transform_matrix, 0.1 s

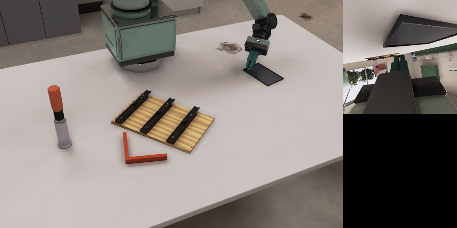R 274 385 46, 56 -66 -50, 76 65 0, 5. Camera 1382 -508 884, -70 34 -63, 42 91 2
matrix: -0.325 0.762 0.560 0.274 0.378 0.648 -0.661 0.385 -0.867 -0.003 -0.499 0.046; gripper: 0.005

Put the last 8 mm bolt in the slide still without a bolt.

matrix: -0.378 0.768 0.517 0.293 0.450 0.640 -0.623 0.344 -0.809 -0.003 -0.588 0.061
